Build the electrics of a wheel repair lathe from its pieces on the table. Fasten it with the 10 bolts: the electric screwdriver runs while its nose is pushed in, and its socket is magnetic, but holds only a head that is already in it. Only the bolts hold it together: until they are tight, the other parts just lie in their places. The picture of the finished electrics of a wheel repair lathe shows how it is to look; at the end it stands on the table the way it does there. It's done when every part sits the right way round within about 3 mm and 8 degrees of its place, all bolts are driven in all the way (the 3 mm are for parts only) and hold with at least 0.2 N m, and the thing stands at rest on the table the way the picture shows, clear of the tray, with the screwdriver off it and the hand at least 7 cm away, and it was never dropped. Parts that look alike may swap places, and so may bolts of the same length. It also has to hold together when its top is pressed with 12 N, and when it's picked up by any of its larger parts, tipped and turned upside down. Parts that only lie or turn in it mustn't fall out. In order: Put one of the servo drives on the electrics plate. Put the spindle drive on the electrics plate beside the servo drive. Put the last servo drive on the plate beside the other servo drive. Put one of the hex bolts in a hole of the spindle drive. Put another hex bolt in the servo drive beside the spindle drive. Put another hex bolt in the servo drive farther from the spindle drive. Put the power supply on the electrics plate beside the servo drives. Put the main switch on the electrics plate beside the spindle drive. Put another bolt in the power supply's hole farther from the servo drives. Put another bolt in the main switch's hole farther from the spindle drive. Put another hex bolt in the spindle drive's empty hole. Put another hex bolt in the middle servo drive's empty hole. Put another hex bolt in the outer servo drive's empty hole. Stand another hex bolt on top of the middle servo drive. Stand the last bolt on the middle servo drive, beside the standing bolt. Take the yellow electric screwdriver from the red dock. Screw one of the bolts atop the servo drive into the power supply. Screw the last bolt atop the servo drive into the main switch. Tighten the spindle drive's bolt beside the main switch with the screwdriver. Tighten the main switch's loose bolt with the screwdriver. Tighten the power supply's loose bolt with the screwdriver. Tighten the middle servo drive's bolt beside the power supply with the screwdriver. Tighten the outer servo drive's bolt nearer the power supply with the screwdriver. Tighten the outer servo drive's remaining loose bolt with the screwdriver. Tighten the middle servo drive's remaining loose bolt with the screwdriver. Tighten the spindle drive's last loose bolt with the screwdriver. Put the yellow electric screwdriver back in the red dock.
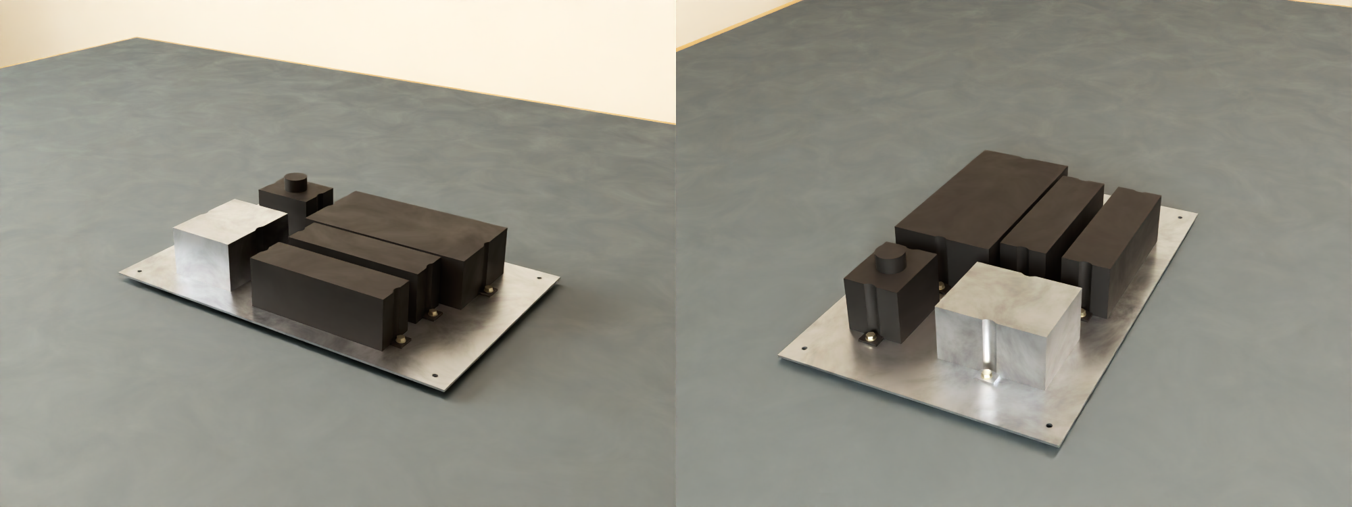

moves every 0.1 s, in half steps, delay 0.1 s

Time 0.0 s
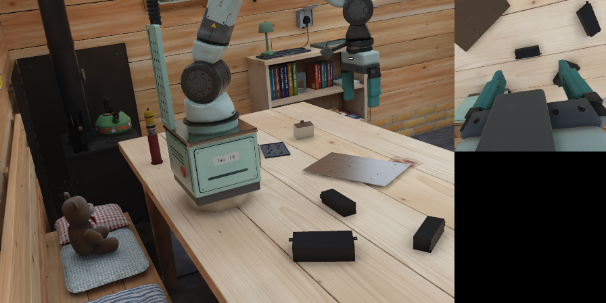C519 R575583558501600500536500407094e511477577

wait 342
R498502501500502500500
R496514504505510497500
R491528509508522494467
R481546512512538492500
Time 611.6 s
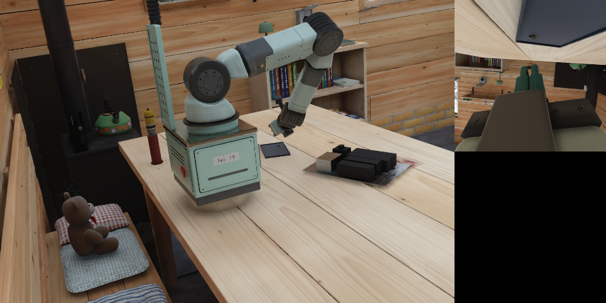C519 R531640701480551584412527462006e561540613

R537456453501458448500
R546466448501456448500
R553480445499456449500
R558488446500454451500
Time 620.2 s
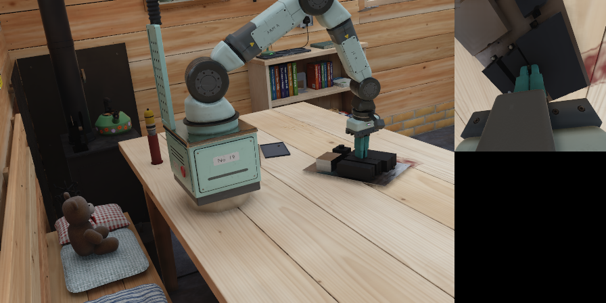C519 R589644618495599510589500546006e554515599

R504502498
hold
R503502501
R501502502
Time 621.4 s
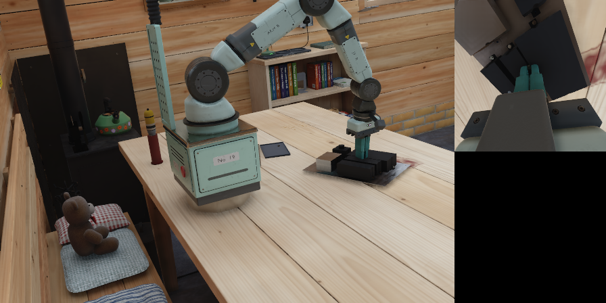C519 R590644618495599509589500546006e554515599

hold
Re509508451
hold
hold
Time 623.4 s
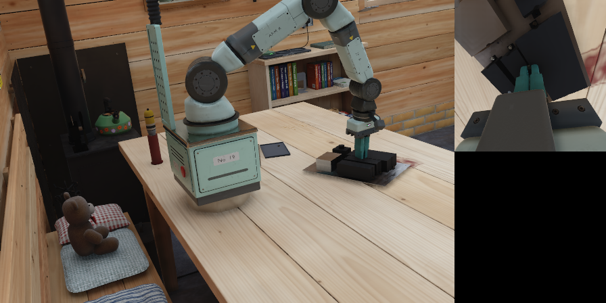C519 R589644618495599510589500546006e555516593

hold
hold
hold
hold
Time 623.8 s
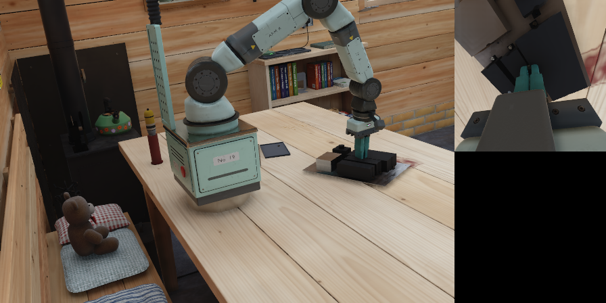C519 R589644618495599510589500546006e555516593

hold
hold
hold
hold
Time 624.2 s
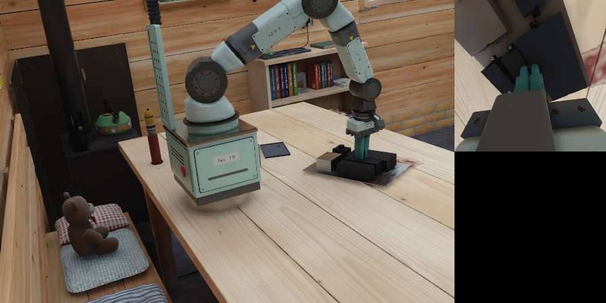C519 R589644618495599510589500546006e555516593

hold
R501500502500500500514
R501500502500500500505
hold
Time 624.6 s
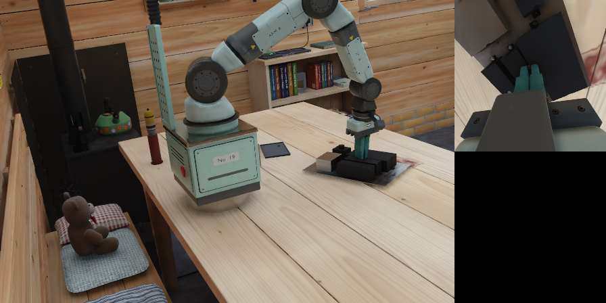C519 R589644618495599510589500546006e555516593

hold
R499498498
R501490497
R503482496500500500511
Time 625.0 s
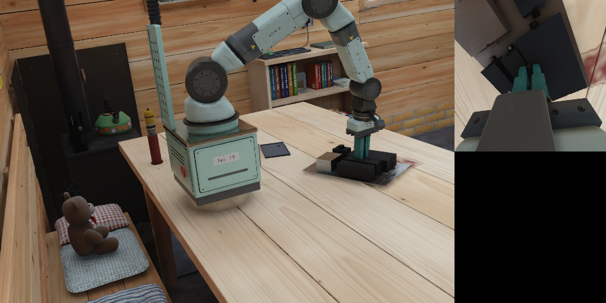C519 R590644618495599510589500546011e555516593

R504472494
R504466494
R503464492
R503470492
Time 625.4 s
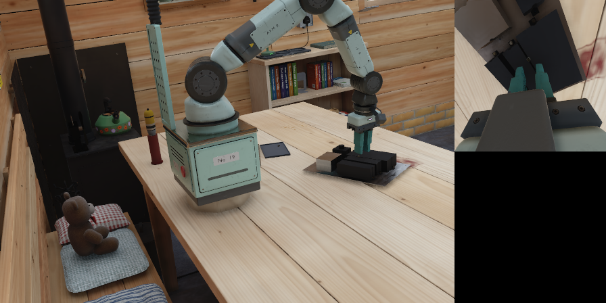C519 R590638617495599510589500546022e553512591

R502484495
hold
hold
hold
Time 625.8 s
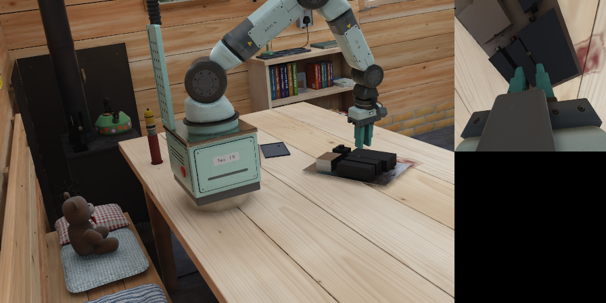C519 R591634616495599510589500546022e551509590

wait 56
R499494503
R496480506
R490476516500492496500
R480484532500482487500
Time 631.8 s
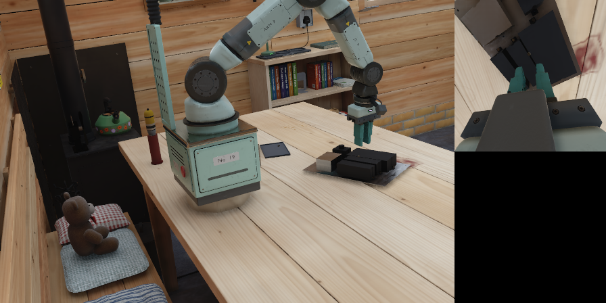C519 R590632617496599510588499547022e550508590

R473496549499472476508
R465502564497460468500
R461508571497456463500
R458512581498452461500
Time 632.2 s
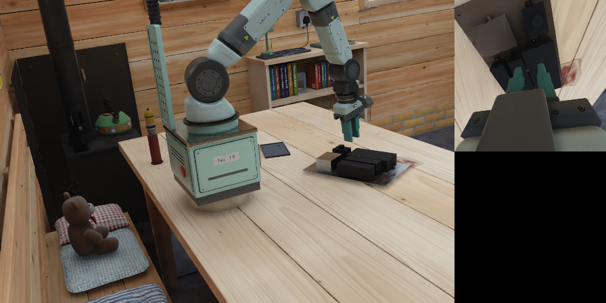C519 R584631629513599510573484567030e544502600

R454514583498452461500
R450516579497452462500e422516653
R447516578497452462500
R447514578497450459500
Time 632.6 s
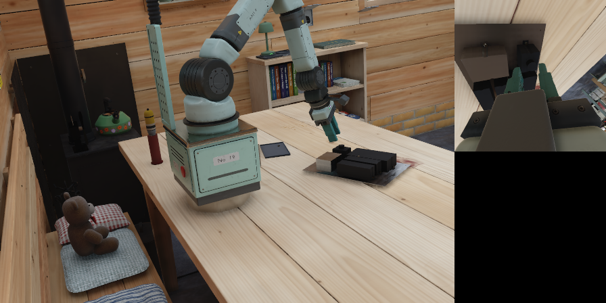C519 R573634646536592517537469588030e530502630

R444514581499450458500
R440514581499450458500
R436512579497450459500
R431512577497450457500
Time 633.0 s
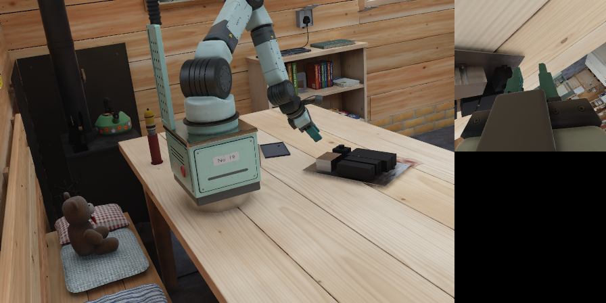C519 R561637663553578533491467594030e510513657

R426514577497448459500
R429512573498450461500
R426512572499450458500
R427512565498454461500
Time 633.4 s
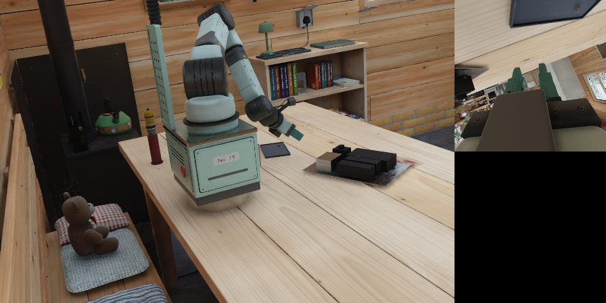C519 R545640679559561553448479583030e485530673

R428514562498456465500
R441514552499462471500
R455516540500472478500
R472522525500484487500
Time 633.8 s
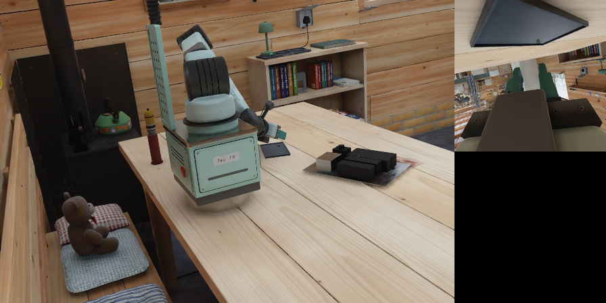C519 R531643692553547570422497562030e464546677

R487526513499492494500
hold
R498504501
hold
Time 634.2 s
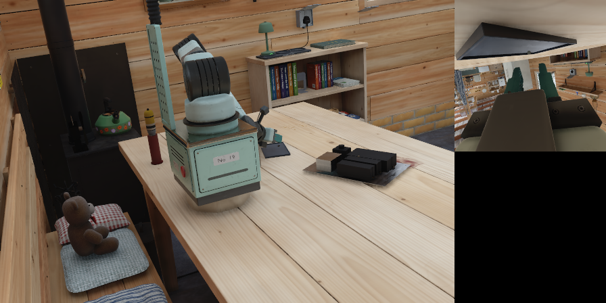C519 R529646695552545573418501558030e459553677

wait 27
R501502502500500500482
R502504504
R503506505
R503506505
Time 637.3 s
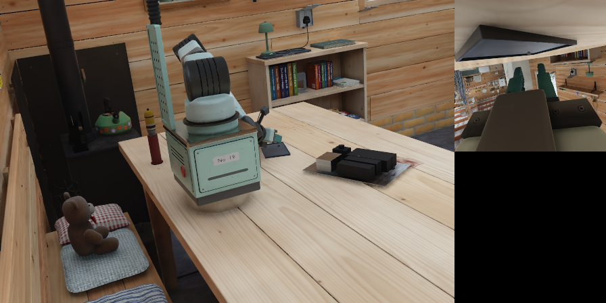C519 R529647695552545573418500558019e460553677

R503508505500502500500
R503508505
R503508505
R505508506
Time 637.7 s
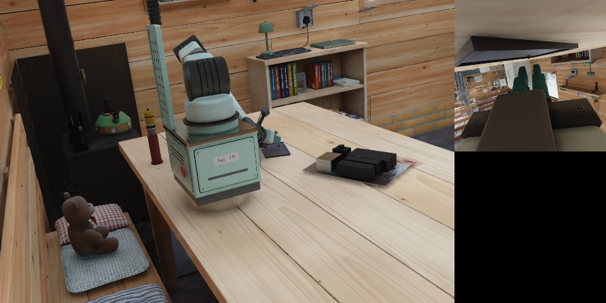C519 R529648696552545572419500558012e460554678

R504508507
R504506507
R504506504
R504506504
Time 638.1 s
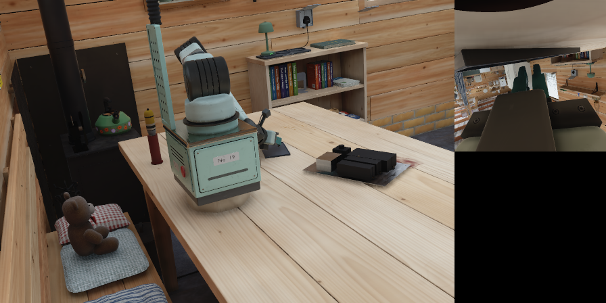C519 R530650698552545572419500558012e461555678

R505504506500502500500
R505504506e510498502
R503506505
R499506503
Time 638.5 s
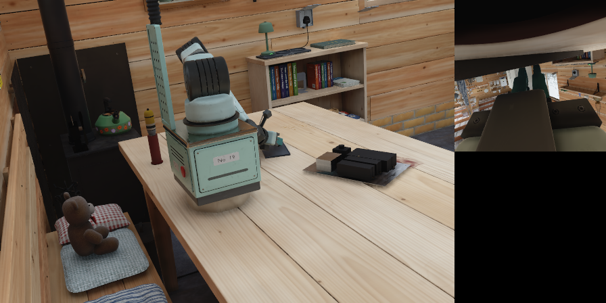C519 R531651699553545572419500559012e462556678

R498506501
R498506501
R500506500
R500504500
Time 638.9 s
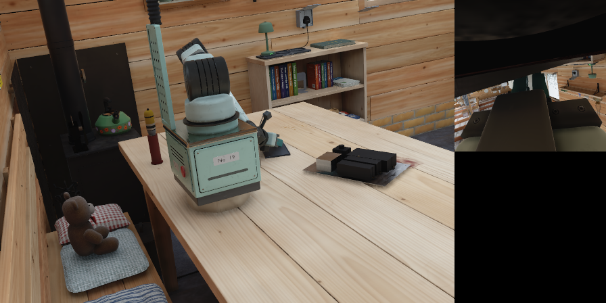C519 R531653699553545572419500559012e462557678

R500500500
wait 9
R500500500500500500488
hold
hold
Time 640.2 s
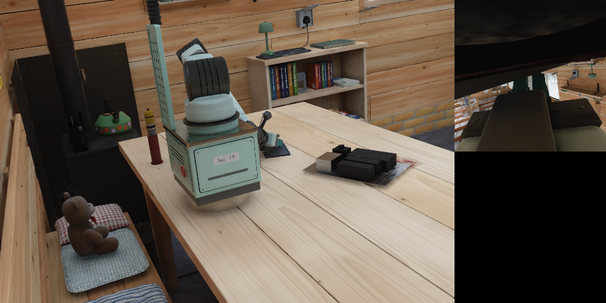C519 R531653699553545572419500559008e462557678

hold
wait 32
R501490497
R503474496499502503500
R508454489498510510500
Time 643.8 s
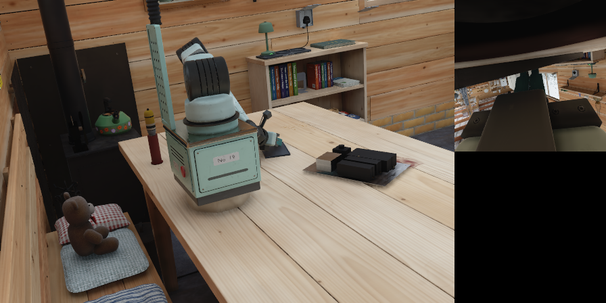C519 R531652699553545572419500559006e462556678

R518438478498520519500
R531432467497528526500
R539430458497534530500
R550436448496536533500
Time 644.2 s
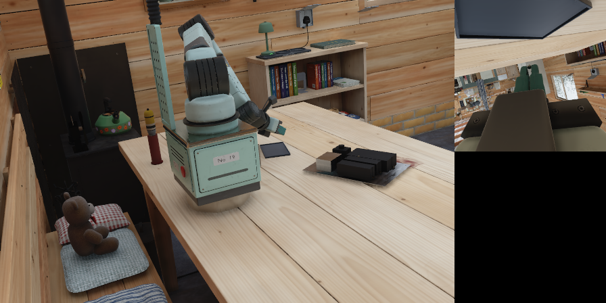C519 R536638693556555562431489572006e467537675

R562452440496536533500e589390449
R569472437495534531500
R576488433496536533500
R575498436496536533500
